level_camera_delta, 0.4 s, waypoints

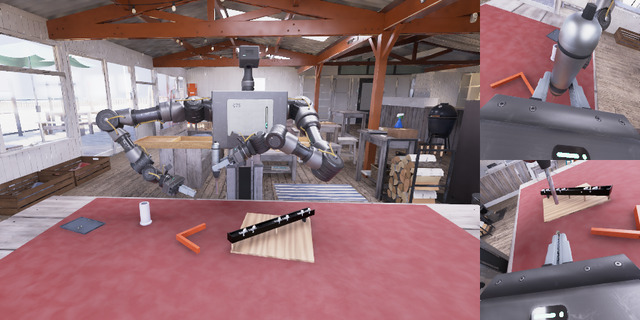R -210 421 1092, 91 33 -26, -30 5 -95, 2. L -100 287 1052, -88 48 -2, -3 0 100, 35. Base. Camera 527, 0 24 97, 100 0 0

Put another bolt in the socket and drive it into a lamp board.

R566530479491493489498 L477514514500500500465 B500500500
